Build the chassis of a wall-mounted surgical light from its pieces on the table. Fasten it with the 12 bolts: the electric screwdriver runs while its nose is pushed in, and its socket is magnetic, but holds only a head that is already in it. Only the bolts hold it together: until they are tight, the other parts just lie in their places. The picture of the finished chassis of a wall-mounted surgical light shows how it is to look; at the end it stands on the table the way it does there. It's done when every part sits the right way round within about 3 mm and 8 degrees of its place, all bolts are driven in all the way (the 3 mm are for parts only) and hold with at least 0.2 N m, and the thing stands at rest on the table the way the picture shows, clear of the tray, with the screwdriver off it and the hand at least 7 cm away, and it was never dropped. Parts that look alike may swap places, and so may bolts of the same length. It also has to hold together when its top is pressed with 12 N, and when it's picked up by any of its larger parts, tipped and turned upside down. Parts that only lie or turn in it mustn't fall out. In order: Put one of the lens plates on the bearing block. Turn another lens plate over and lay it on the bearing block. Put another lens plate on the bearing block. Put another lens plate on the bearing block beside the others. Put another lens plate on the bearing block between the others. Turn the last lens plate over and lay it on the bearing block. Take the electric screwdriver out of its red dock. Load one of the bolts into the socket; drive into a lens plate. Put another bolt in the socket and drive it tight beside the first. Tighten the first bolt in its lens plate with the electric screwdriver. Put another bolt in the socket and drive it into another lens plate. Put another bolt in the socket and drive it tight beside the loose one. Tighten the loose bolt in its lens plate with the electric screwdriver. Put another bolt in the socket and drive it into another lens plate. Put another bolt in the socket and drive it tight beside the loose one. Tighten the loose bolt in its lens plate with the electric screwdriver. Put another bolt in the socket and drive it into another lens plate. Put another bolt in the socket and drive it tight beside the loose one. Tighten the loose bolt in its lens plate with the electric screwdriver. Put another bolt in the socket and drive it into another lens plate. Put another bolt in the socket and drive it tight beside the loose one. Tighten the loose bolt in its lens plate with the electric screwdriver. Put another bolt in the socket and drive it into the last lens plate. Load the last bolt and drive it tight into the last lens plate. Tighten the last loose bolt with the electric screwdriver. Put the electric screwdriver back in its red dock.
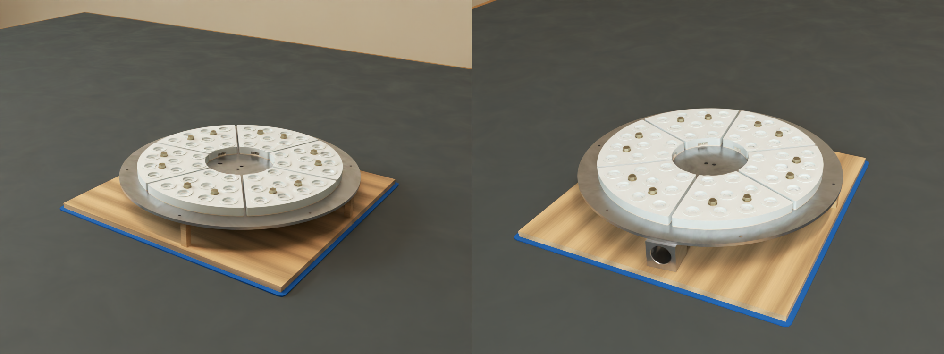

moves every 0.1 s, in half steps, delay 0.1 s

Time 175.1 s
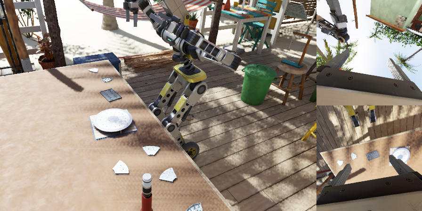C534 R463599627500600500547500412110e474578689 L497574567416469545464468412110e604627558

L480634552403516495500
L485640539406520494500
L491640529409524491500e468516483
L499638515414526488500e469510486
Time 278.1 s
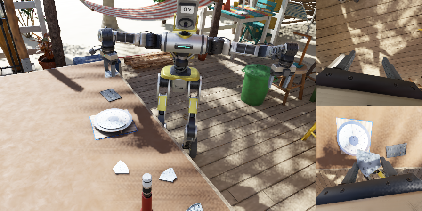C534 R445650541500600500431500572062e425617606 L678655548501600500599499512078e675630614

R503498497500498500500 L503500503 B559504574
R499498504500500500500 L499500497 B555503570
R490500509500502500500 L494500489500502500500 B551503564
R483500515500504500500 L490500481500504500500 B545503557
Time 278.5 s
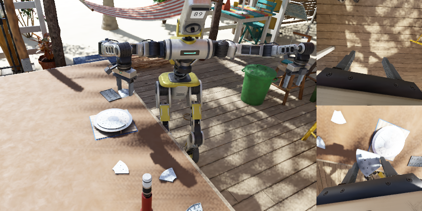C534 R472650497500600501417500556062e438617556 L698655553501600500594500533078e681630617

R478500517500506500500 L489500472500506500500 B538502548
R471500519500508500500 L487500467500508500500 B530501538
R466498521498508499500 L483498461500508500500 B522500528
R461498524498508499500 L482498457500508500500 B514500517
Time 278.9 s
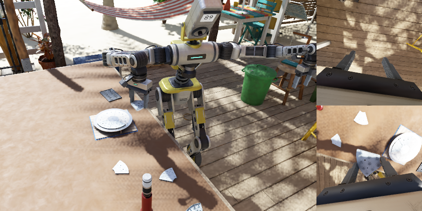C534 R486650478500600500413500550062e447619534 L707655550500600500592500540078e685630612

R458500525500508500500 L482500452500510500500
R458500527500510500500 L480500452500510500500 B501500496
R460498525500510500500 L479498455499508497500 B502500489
R464500520502508501500 L480498458499508497500 B505500482
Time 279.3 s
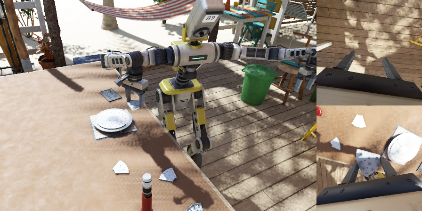C534 R477649482500600500417500556062e442622539 L703655538501600500594499533078e684630601

R472502517502506501500 L483500461500508500500 B507500475
R473500520500506500500 L481500465500508500500 B509500467
R472500522500506500500 L481500467500506500500 B511499460
R473500520500506500500 L480500469500506500500e492492476 B512499454
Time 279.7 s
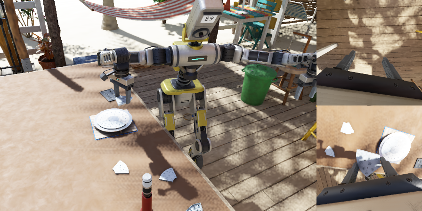C534 R460649492500600500426500568062e434625552 L692655512500600500598500518078e682630577

R478500517500506500500 L481500471500506500500 B513499449
R482500519500506500500 L483502476500506500500 B515500443
R483532528513506501500 L483502478500506500500 B516500438
R493532519513502501500 L481500478 B517499433
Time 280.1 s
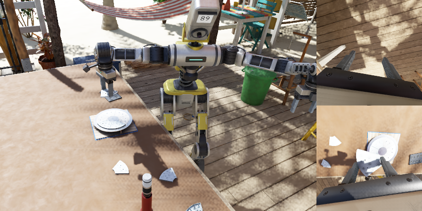C534 R440652509500600504443497582062e427626572 L670656478500600500600500496078e674629545

R495512507504502500500 L481498482498504499500 B518498429
R492500499 L482500486 B520498426
R492500499500504500500 L485500490500504500500 B520499423
R494500498 L487500491 B520499421
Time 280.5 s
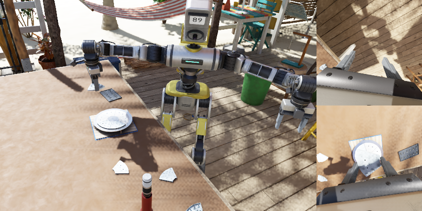C534 R421654530502600505465496593062e424627593 L635655445500600500596500471078e655628509

R496500500500502500500 L488500493500502500500 B521499419
R495500502500502500500 L490500494500502500500 B521498418
R496500500 L491500496 B521498417
B521498418
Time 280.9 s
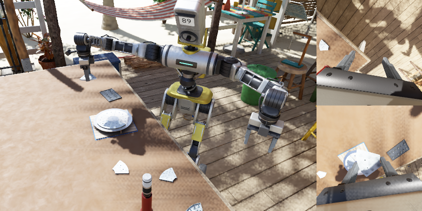C534 R407654557503600505491496599062e427627617 L591656419500600500585500447078e627628476

B521499419
R503500499 L504500500 B520499421
L506500500 B520499423
R503500499500498500500 L510500502 B519498425
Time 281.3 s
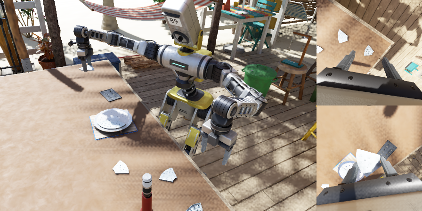C534 R401654585504600504515496599062e435627639 L547655407500600500569500428078e595628453

R503500497 L511500500498498499500 B518498429
R505500498500498500500 L515500499498496499500 B517499434
R506498496500496500500 L520500497500496500500 B516500438
R507498492 L523500496502496501500 B515499443
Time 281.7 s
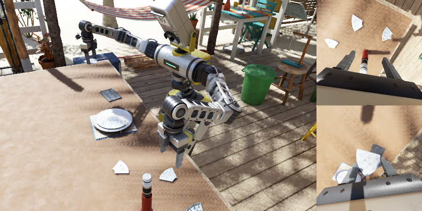C534 R402653609504600503533496594062e446627656 L511655405500600499555499416078e567628441

R504498495 L525500497500496500500 B513499449
R489468489495498509500 L527500497500496500500 B512500455
R486468480495496509500 L528500494500494500500 B510500461
R489490472499494504500 L530500490500494500500 B508500467
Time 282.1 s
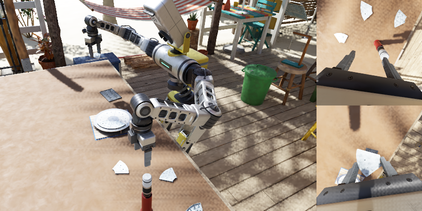C534 R404649623501600500545500589062e454625664 L489655406500600500545499411078e549629435

R487504473500494500500 L531500493500494500500 B506500474
R487500473500494500500 L533498491499494502500 B505500482
R487498472500494500500 L535500488500494500500 B503500489
R486500469500492500500 L535500488500494500500
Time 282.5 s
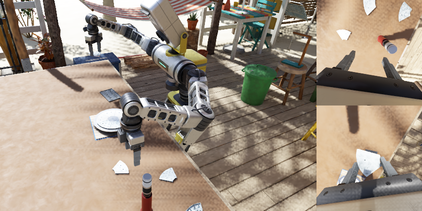C534 R403649624501600500546500589062e454623665 L485655406500600499544499410078e546629433

R487500472500494500500 L534500490500494500500
R491500479500496500500 L526500493
R494500487 L514500497500498500500
L505500498500498500500
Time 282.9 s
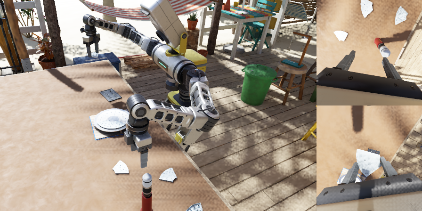C534 R401649619501600500543500590062e451622662 L490655404500600499547499412078e551629433

R501500498
hold
L500500500
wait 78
L500500500500500500505
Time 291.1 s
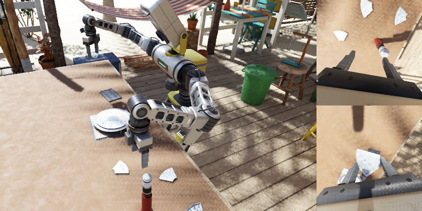C534 R401649619501600500543500590062e451622662 L491655404500600499547499412078e551629432

R501502496500496500500 L499506504500504500500
R503504493500490500500 L494512510500510500497
R504508489500482500500 L489520517500518500500
R508512484500474500500 L484528524500526500500
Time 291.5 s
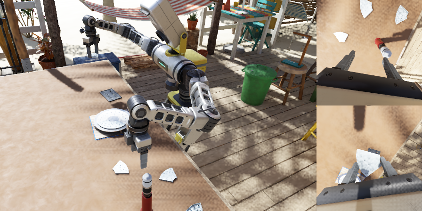C534 R401650618501600500536500593062e451622662 L489658406500600499540499408079e551630432

R511514478500466500500 L481538533500534500500
R513518473500458500500 L475546542500544500500
R515522467498450499500 L470556551500552500500
R516524463498444499500 L466562555502556501500
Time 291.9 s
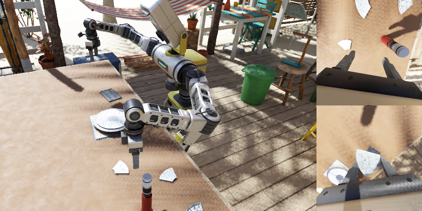C534 R404654612501600500505500600062e450623662 L484668415500600499509499400079e551634433

R517524462500442500500 L465564557502558501500
R517524462500442500500 L468564556500558500500
R517526462498442499500 L468562556500558500500
R518526464498442499500 L466562555500560500500
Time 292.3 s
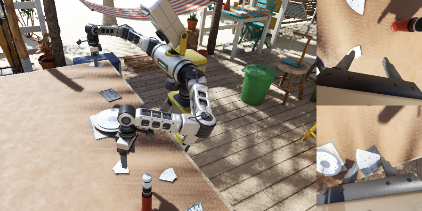C534 R408660603501600500461500592062e448623660 L476682428500600499464499407079e547639433

R518524464499442502500 L466564554500558500500
R517524462499442502500e489494489 L467562552502554501500
R517524462500442500500 L472558545502546501500
R516526463500442500500 L477552536500538500500
